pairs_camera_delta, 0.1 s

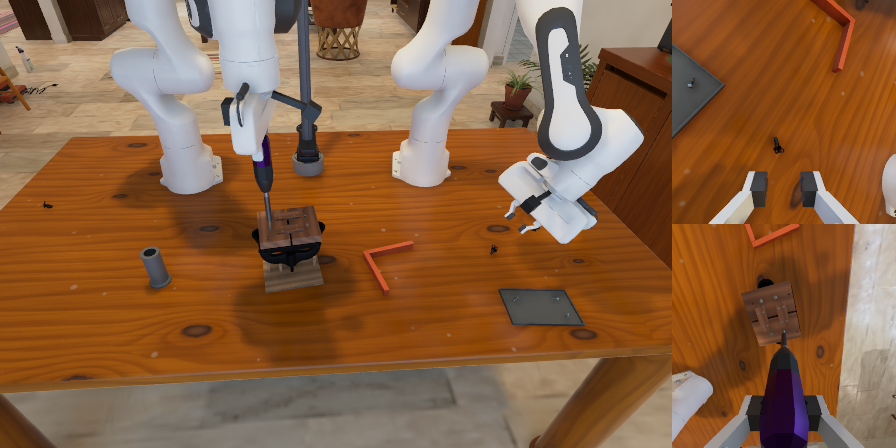R -133 -136 693, -1 78 62, -3 62 -78, 32. L 415 -6 900, -53 66 53, -57 -74 35, 27. Camera 669, 1 -78 -63

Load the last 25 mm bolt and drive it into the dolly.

R: position x=+0 y=+1 z=+1 grip=-9 | L: position x=+33 y=-5 z=+25 rotation rx=+2.5 ry=+1.6 rz=-9.1
